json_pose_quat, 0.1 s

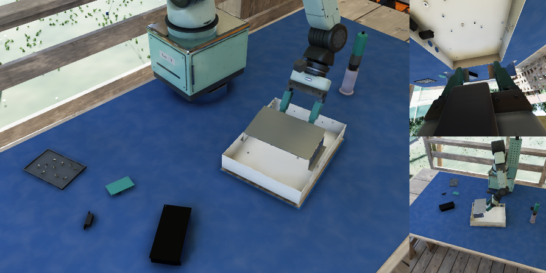R 430 -41 147, 14 -55 -82, 97 24 0, 71. Camera 876 -760 830, -55 49 -68, 67 74 0
{"arm": {"position": [0.430, -0.041, 0.147], "rotation": [0.235, 0.588, 0.752, -0.181], "gripper": 0.071}}

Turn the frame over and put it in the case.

{"arm": {"position": [0.422, -0.053, 0.102], "rotation": [0.289, 0.576, 0.730, -0.227], "gripper": 0.061}}
